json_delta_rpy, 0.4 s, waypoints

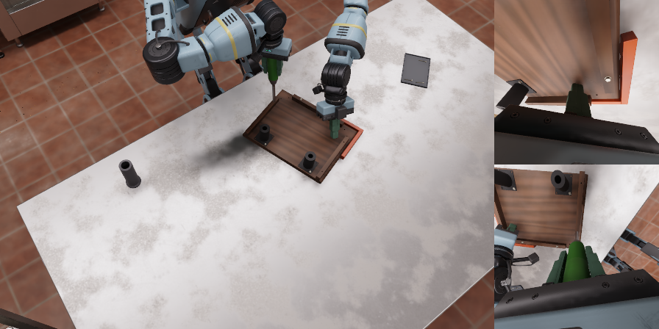R 443 -97 949, 8 6 -100, -81 -58 -10, 33. L 676 -7 792, 43 -19 -88, 26 96 -8, 0. Base. Camera 1117 -696 1961, -39 29 -88, 59 81 1

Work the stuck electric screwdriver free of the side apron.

{"right": {"position": {"x": 0.3, "y": -2.0, "z": -1.9}, "rotation": {"roll": 1.2, "pitch": -0.7, "yaw": 0.2}, "grip": 0.21}, "left": {"position": {"x": 0.4, "y": -1.3, "z": -27.9}, "rotation": {"roll": 0.1, "pitch": 1.1, "yaw": -0.2}}, "base": {"forward": 0.1, "left": 0.0, "turn_left": 0.0}}
